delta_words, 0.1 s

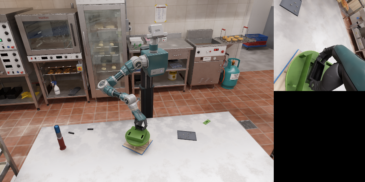R 4 925 1072, -14 98 -11, 84 6 -54, 53, tips 15 11 124, 24 80 125, 6 80 125, -10 43 56, -22 42 51. Base. Camera 1069, -1 50 87, 100 2 0

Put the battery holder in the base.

R left 1 away 1 ccw 3 close 14t500511499i500496500m500495499r500500500l500500500 B500500500
